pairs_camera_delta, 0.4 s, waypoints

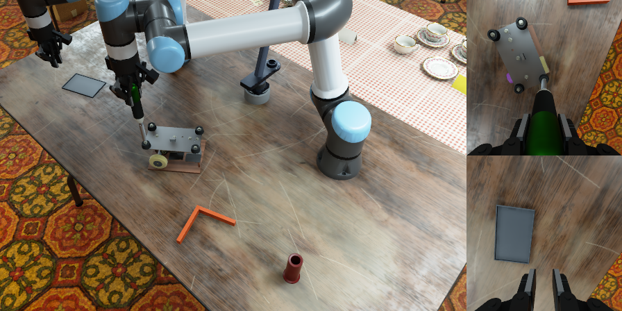R -629 -340 1440, 1 63 78, -26 75 -60, 19. L -281 -170 1138, -2 62 78, -46 69 -56, 31. Camera 1859, 0 -63 -78

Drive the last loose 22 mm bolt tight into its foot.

R: position x=+0 y=+0 z=+0 | L: position x=+0 y=+5 z=+7 grip=-30
